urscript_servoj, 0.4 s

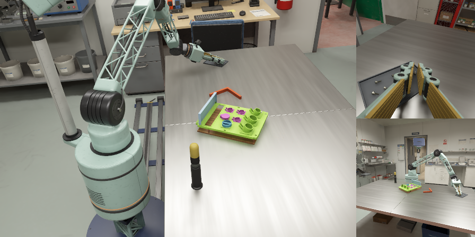R joints -14 60 88 -103 50 -36, 1101 1 789, 65 -61 -45, -68 -73 0, 10. Torso joints 6. Base. Camera -683 -901 1708, 66 49 -57, 54 -84 -9
servoj([-0.2375, 1.0519, 1.5300, -1.8061, 0.8670, -0.6203])
rq_move(240)
set_torso([0.006])
set_base([0.000, 0.000, 0.0000])

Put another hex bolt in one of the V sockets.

servoj([-0.2369, 1.0535, 1.5299, -1.8077, 0.8661, -0.6184])
rq_move(248)
